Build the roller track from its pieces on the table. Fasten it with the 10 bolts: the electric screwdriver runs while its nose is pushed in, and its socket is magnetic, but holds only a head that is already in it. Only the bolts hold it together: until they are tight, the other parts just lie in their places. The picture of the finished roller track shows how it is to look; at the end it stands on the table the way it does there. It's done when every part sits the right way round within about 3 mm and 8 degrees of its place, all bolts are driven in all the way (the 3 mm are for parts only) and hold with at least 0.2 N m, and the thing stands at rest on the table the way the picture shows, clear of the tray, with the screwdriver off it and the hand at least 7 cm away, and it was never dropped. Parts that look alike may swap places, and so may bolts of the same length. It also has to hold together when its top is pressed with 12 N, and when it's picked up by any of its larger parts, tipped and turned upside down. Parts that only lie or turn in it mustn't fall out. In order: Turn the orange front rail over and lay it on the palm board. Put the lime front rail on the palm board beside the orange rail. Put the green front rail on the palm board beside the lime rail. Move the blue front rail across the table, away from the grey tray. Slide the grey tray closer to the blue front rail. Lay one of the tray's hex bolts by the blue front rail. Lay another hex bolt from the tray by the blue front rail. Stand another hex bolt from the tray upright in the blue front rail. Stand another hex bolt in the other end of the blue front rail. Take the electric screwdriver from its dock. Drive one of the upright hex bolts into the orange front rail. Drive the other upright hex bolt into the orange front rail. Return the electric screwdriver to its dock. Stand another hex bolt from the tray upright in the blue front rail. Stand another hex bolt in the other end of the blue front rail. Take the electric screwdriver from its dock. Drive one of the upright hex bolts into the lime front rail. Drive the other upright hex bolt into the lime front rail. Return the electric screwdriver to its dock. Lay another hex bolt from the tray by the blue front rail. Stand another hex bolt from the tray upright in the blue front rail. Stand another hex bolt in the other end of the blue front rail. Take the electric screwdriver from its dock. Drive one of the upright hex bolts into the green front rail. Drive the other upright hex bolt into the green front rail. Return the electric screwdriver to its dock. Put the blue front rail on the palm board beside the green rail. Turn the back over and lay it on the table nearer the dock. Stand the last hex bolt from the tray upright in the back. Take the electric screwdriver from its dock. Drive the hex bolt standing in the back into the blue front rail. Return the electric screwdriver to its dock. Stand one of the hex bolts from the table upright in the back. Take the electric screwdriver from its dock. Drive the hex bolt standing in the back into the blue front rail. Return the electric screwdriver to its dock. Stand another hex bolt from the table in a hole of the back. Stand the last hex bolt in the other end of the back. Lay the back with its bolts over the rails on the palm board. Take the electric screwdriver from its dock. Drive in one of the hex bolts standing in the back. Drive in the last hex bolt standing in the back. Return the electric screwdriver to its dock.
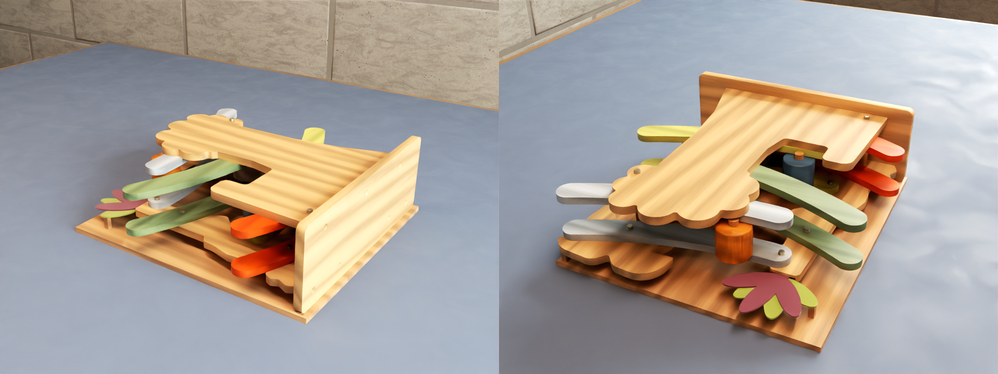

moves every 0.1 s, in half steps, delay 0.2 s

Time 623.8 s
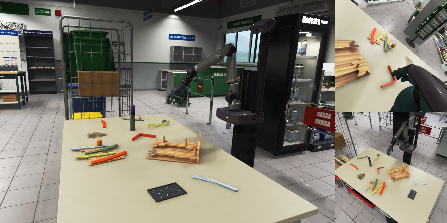C513 R519573660501600500407501462096t515488623i521606624m504606625r487607622l472604602e616479699

R502498501
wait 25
Ri499500500m500495500r500499500
Ri497500500m500471496r500482501l500495503
Ri495500500m501447477r501452490l503467506
Ri495500500m502447460r502438461l507440489
Rm502469455r502456449l507443460
Rm501489471r501482461l502470455
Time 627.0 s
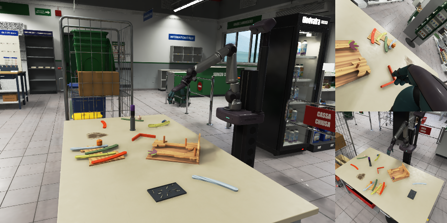C513 R519573660501600500407501462087t515488623i518605624m504575620r488585622l473594607e616479699

Rm500499489r501498481l500495471
Rm500499497l501501489
Rr500500495l501500495
Rt500509502i500485502
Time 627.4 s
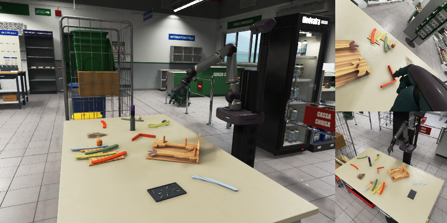C513 R519573660501600500407500462072t515488623i515605624m506544576r490540570l478539563e616479699

Rt500512501i500483498
Rt500512501i500485496
Rt500509498i500488485
Rt500510492i501489485
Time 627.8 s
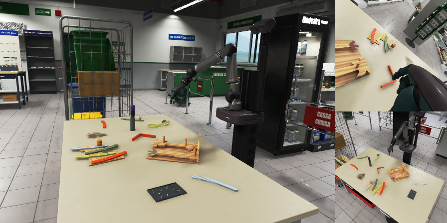C513 R519573660501600500407500462054t515498625i515589624m506543575r490540566l479539560e616479699

Rt500512485i501490489
Rt500511485i501490496
Rt501511489i501491499
Rt501511495i501488500
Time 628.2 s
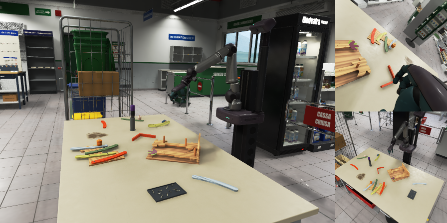C513 R519573660501600500407501462033t516512614i516576608m506543575r490540566l479539560e616479699

Rt501510498i501495500
Rt501510500i501495500
Rt501507500i501496500
Rt500507500
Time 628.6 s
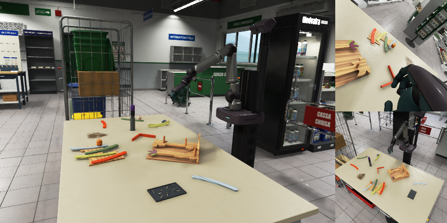C513 R519573660501600500407501462016t517523607i517565608m506543574r490540566l479539560e616479699

Rt500498499i501495498m500500499
Rt500505497i501490495m500500497r500501498l500501498
Rt501511494i502486492m500500497r500500497l501500497
Ri502489494m500500497l501501497
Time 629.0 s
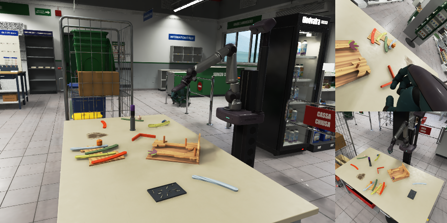C513 R519573660501600500407501462007t517530606i519560607m506543574r490540566l479539559e616479699

Rt500496502i498508504m500500502r500500502l500500502
Rt500495503r500500502l500500502
Rt500495504
Rr500500501l500500501
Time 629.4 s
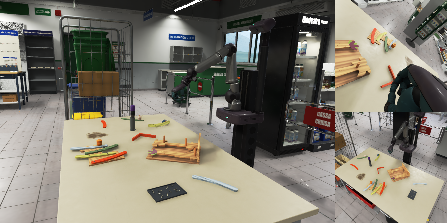C513 R519573660501600500407501462000t518536604i519555605m506543572r490540565l479539558e616479699

hold
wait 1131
Rt500499499i500502500
Rt499488501i498513500
Rt497482506i497523509
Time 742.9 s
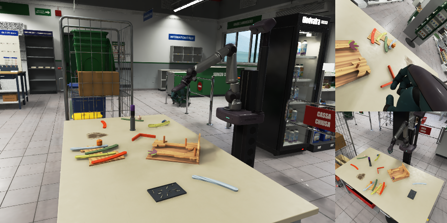C513 R519573660501600500407501462004t518533607i518561608m506543574r490540566l478539560e616479699

Rt498478514i496530517
Rt499471515i499533513
Rt500472509
Rt500482503
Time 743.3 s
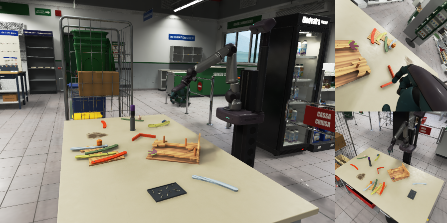C513 R519573660501600500407501462047t516508620i514596624m506543574r490540566l478539560e616479699

hold
Rt499497499
hold
Rt500509501i500490502
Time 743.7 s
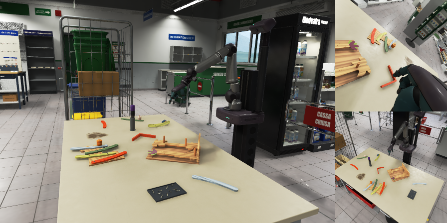C513 R519573660501600500407501462070t515489623i515606623m506543574r490540566l478539560e616479699

Rt500516500i500481498
Rt500517495i500483496
Rt500514489i500486487
Rt501512484i501489485
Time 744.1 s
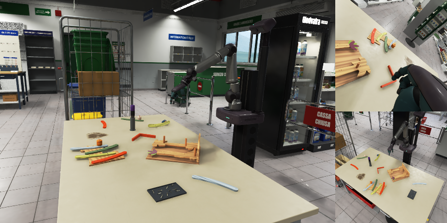C513 R519573660501600500407501462047t515503623i515588622m506543574r490540566l478539560e616479699

Rt501512488i501490489
Rt501514493i501490495
Ri501491499
Rt501511499i501488500
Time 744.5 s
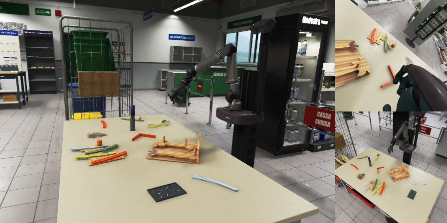C513 R519573660501600500407501462025t516519607i516574608m506543574r490540566l478539560e616479699

Ri501495500
Ri501495500
Rt501504500i501496500
Rt500497499i501494498r500500499l501500499
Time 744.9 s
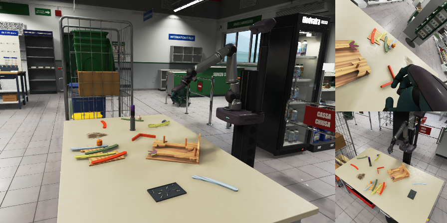C513 R519573660501600500407501462009t517530606i518565608m506543574r490540566l478539560e616479699

Rt501505496i502488494m500500498r500500497l501500498
Rt501513493i503484491m500500497l501500497
Rm500500497r500500497
Rt499497503i498509505m500500502r500500502l500500502
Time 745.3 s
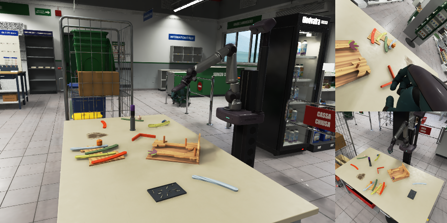C513 R519573660501600500407501462000t518535603i520552603m506543572r490540564l479539558e616479699

Rt499494504m500500502r500500502l500500502
Rm500500502
Rm500501502r500500501l500500501
hold
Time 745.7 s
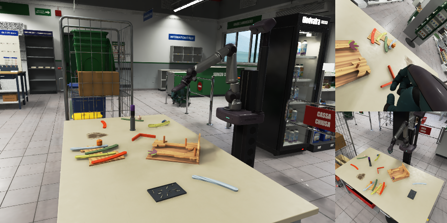C513 R519573660501600500407501462003t517533606i518560607m506543573r490540565l479539559e616479699

hold
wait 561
B500502500
B500505500
R502500501 B500511500
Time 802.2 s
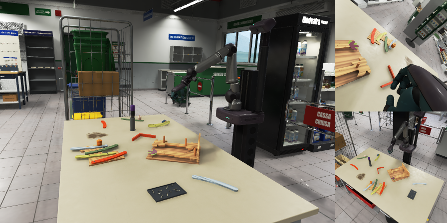C513 R519573660501600500407501462005t517533606i518562608m506544575r490540566l478539560e616479699

B499516500
B499522500
B499527500
B499532500
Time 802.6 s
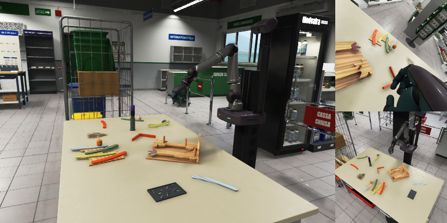C513 R522573654501600500407501462005t517533606i518562608m506544575r490540566l478539560e618479693

B499536500
B499540501
B498545501
B498549500
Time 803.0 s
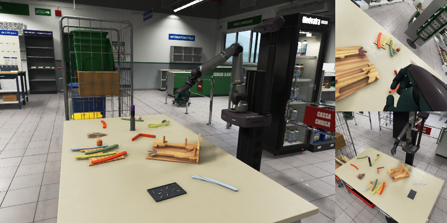C513 R528573640501600500407501462005t517533606i518562608m506544575r490540566l478539560e624479680

B498553500
B498557500
B498561500
B498564500
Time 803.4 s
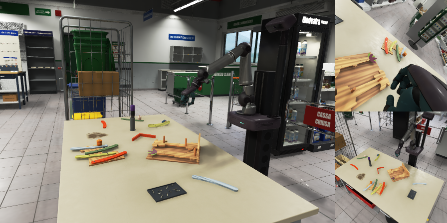C513 R537573620501600500407501462005t517533606i518562608m506544575r490540566l478539560e634479660

B498567501
B498569501
B498571501
B497573500
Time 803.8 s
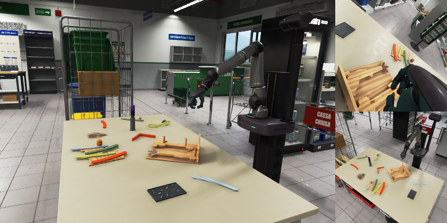C513 R549573594501600500408501462005t517533606i518562608m506544575r490540566l478539560e645479634

B497575500
B497576500
B498576501
B497577501
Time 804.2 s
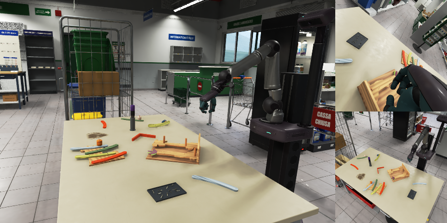C513 R562573566501600500408500462005t517533606i518562608m506544575r490540566l478539560e658479606

B497577501
B497577500
B498576500
B498575500
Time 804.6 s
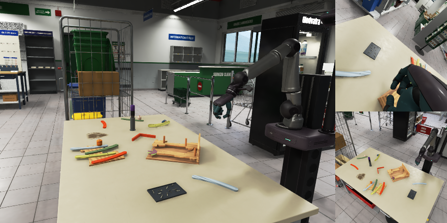C513 R576573536501600500408500462005t517533606i518562608m506544575r490540566l478539560e672479576

B498574501
B497572501
B497570500
B498568500
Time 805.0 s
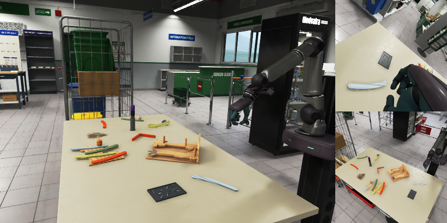C513 R589573507501600500408501462005t517533606i518562608m506544575r490540566l478539560e685479547

B498565500
B498562501
B498559501
B498555500
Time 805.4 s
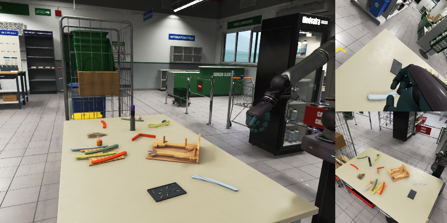C513 R600573482501600500408501461005t517533606i518562608m506544575r490540566l478539560e697479522

B498551500
B498547500
B499543500
B499538500
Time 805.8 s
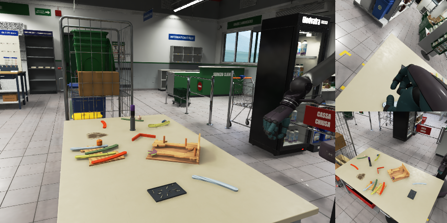C513 R610573462501600500408501461005t517533606i518562608m506544575r490540566l478539560e706479502

B499533501
B499529501
B499524500
B499519500
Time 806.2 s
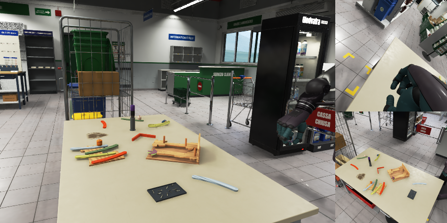C513 R616573448501600500408500461005t517533606i518562608m506544575r490540566l478539560e712479489

B499513500
B500508500
hold
B500503496
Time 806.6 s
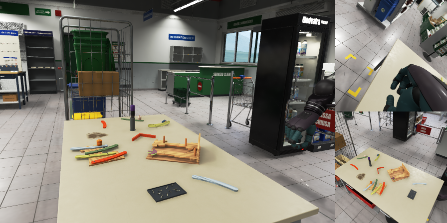C513 R618573443500600500408500461005t517533606i518562608m506544575r490540566l478539560e715479483

B500506490
B500511482
B500515475
B501520468
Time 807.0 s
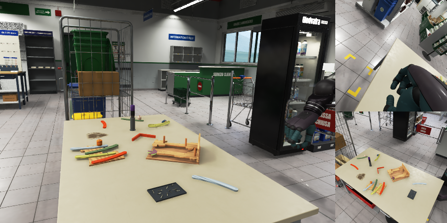C513 R618573444501600500407501464005t517533606i518562608m506544575r490540566l478539560e715479482

B501524462
B501528455
B501531449
B502534444
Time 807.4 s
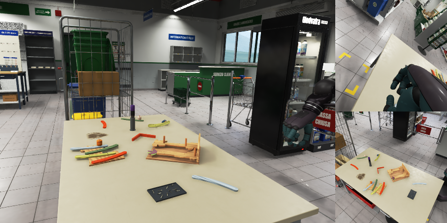C513 R617573448501600500404501472005t517533606i518562608m506544575r490540566l478539560e717479478

B502537439
B503541434
B503544429
B503546425
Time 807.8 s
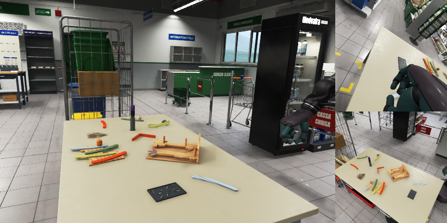C513 R617573456500600500400500492005t517533606i518562608m506544575r490540566l478539560e722479465

B503547421
B504549418
B504551416
B504552415
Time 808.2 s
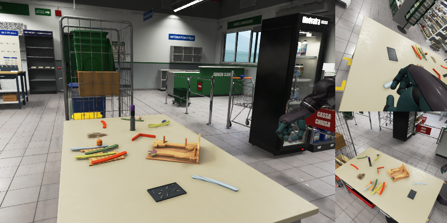C513 R620573466500600500401500515005t517533606i518562608m506544575r490540566l478539560e723479451

B504553414
B504553413
B504553413
B505553414
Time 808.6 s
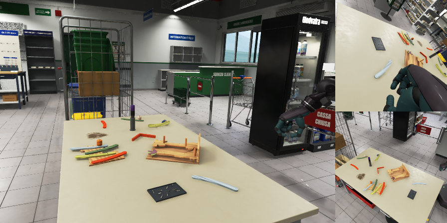C513 R624573475500600500408500539005t517533606i518562608m506544575r490540566l478539560e720479435

B505552415
B504551416
B503549419
B503547422
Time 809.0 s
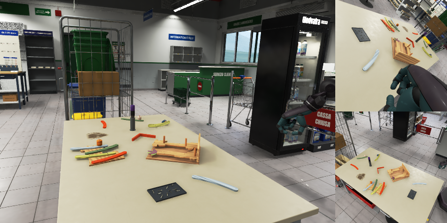C513 R631573484500600499420500561005t517533606i518562608m506544575r490540566l478539560e714479420

B503545426
B503543429
B503541434
B502537439
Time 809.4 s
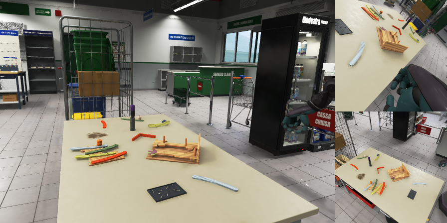C513 R638573489500600499436500577005t517533606i518562608m506544575r490540566l478539560e706479409

B502534445
B501530450
B501527456
B501523462
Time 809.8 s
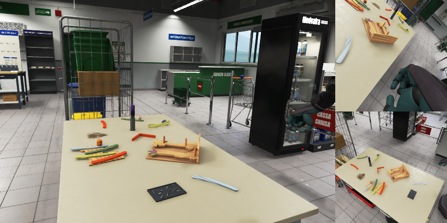C513 R645573492500600499449501586005t517533606i518562608m506544575r490540566l478539560e698479402

B501519469
B500514476
B500510483
B500506491
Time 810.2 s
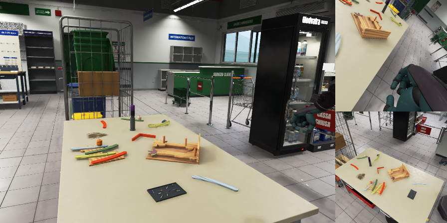C513 R648573494500600499458501591005t517533606i518562608m506544575r490540566l478539560e693479399

hold
B500504500
B500508500
B500514500
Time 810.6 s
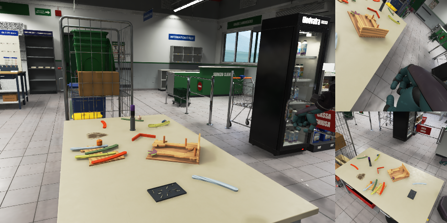C513 R649573494500600499459501591005t517533606i518562608m506544575r490540566l478539560e691479398

B500519500
B500524500
B500528500
B500533500
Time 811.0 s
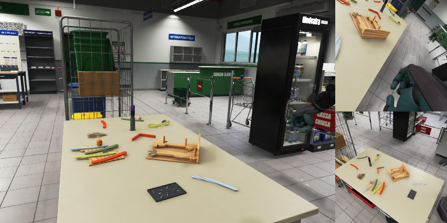C513 R642573491500600499459501591005t517533606i518562608m506544575r490540566l478539560e685479395

B500538500
B500542500
B500546500
B500550499
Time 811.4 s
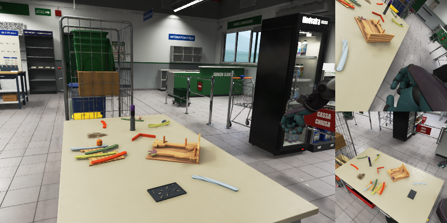C513 R628573485500600499459501591005t517533606i518562608m506544575r490540566l478539560e671479389

B500554499
B500558500
B500561500
B500564500
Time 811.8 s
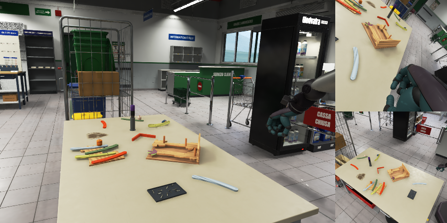C513 R608573475500600499459501591005t517533606i518562608m506544575r490540566l478539560e650479380

B500567500
B500569500
B500571500
B500573500
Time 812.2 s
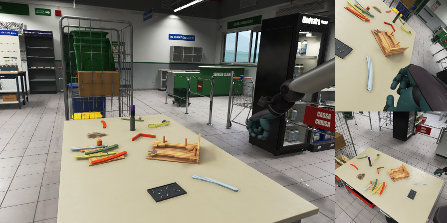C513 R586573466500600499459501591005t517533606i518562608m506544575r490540566l478539560e631479371

B500575500
B500576499
B500577499
B500578500
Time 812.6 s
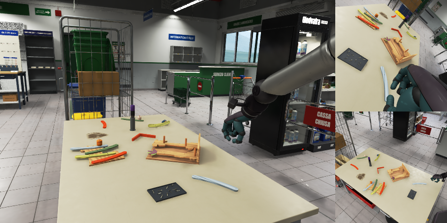C513 R554573451500600499460501591005t517533606i518562608m506544575r490540566l478539560e596479356

B500578500
B500577500
B500576500
B500576500
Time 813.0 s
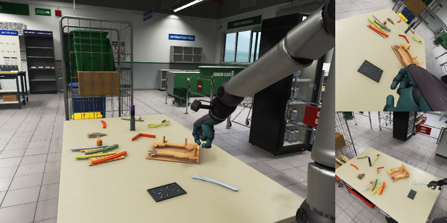C513 R524573438500600499460501592005t517533606i518562608m506544575r490540566l478539560e566479342

B500575499
B500574499
B500572500
B500570500
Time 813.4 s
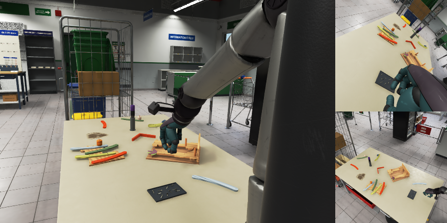C513 R498573427500600499460501592005t517533606i518562608m506544575r490540566l478539560e544479333

B500567500
B500564500
B500561500
B500558500
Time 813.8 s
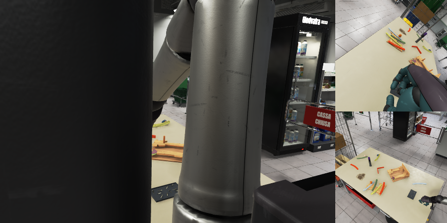C513 R469573413500600499460501592005t517533606i518562608m506544575r490540566l478539560e511479318

B500555500
B500551500
B500547499
B500543499
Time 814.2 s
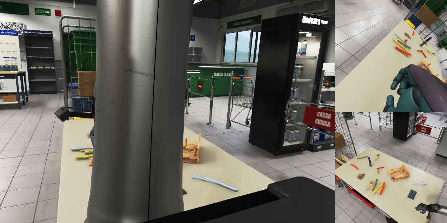C513 R447573404500600499460501592005t517533606i518562608m506544575r490540566l478539560e489479308

B500538500
B500534500
B500529500
B500524500
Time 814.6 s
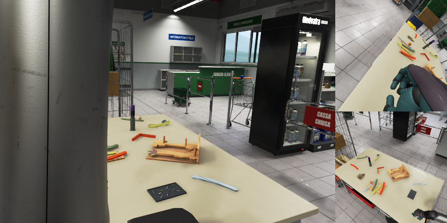C513 R432573397500600499460500592005t517533606i518562608m506544575r490540566l478539560e474479302

B500519500
B500515500
B500510500
hold
